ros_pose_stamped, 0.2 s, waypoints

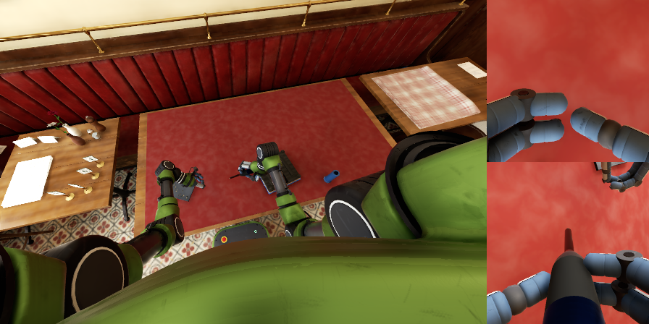R 418 -91 927, 22 62 -75, 60 52 61, 19, tips 0 -18 128, 12 19 130, -12 16 129. L 479 147 812, 20 -49 -85, -88 -47 6, 3, tips 0 11 130, 12 -9 130, -12 -9 131. Base. Camera 95 -14 1737, 43 -10 -90, -23 -97 0
right_pose: {position: {x: 0.4180, y: -0.0912, z: 0.9268}, orientation: {x: -0.342, y: -0.871, z: -0.353, w: 0.011}}
right_gripper: {position: 0.0188}
right_thumb: {thumb_x: 0.0000, thumb_y: -0.0179, thumb_z: 0.1275}
right_index: {index_x: 0.0115, index_y: 0.0194, index_z: 0.1304}
right_middle: {middle_x: -0.0115, middle_y: 0.0164, middle_z: 0.1294}
left_pose: {position: {x: 0.4791, y: 0.1475, z: 0.8117}, orientation: {x: 0.830, y: -0.487, z: 0.217, w: 0.166}}
left_gripper: {position: 0.0029}
left_thumb: {thumb_x: 0.0000, thumb_y: 0.0108, thumb_z: 0.1295}
left_index: {index_x: 0.0115, index_y: -0.0091, index_z: 0.1304}
left_middle: {middle_x: -0.0115, middle_y: -0.0094, middle_z: 0.1307}
base: {forward: 0.0000, left: 0.0000, turn_left: 0.000}

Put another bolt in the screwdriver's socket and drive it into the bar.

right_pose: {position: {x: 0.4097, y: -0.1560, z: 0.9320}, orientation: {x: -0.252, y: -0.929, z: -0.272, w: -0.010}}
right_gripper: {position: 0.0041}
right_thumb: {thumb_x: 0.0000, thumb_y: -0.0029, thumb_z: 0.1185}
right_index: {index_x: 0.0115, index_y: 0.0064, index_z: 0.1244}
right_middle: {middle_x: -0.0115, middle_y: 0.0044, middle_z: 0.1215}
left_pose: {position: {x: 0.4853, y: 0.2042, z: 0.8079}, orientation: {x: 0.737, y: -0.647, z: 0.178, w: 0.078}}
left_gripper: {position: 0.0037}
left_thumb: {thumb_x: 0.0000, thumb_y: 0.0110, thumb_z: 0.1295}
left_index: {index_x: 0.0115, index_y: -0.0097, index_z: 0.1306}
left_middle: {middle_x: -0.0115, middle_y: -0.0098, middle_z: 0.1307}
base: {forward: 0.0000, left: 0.0001, turn_left: 0.000}
